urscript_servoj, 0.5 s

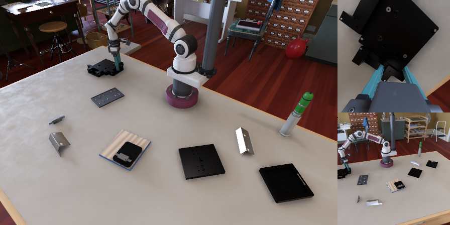R joints 90 57 76 -15 56 -51, -5 -491 19, 0 1 -100, -81 -59 0, 50. Camera 693 424 652, -59 -43 -68, -60 80 1
servoj([1.5775, 0.9880, 1.3315, -0.2641, 0.9726, -0.8880])
rq_move(94)

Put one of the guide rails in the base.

servoj([1.5775, 0.9489, 1.3449, -0.2656, 0.9966, -0.9066])
rq_move(126)
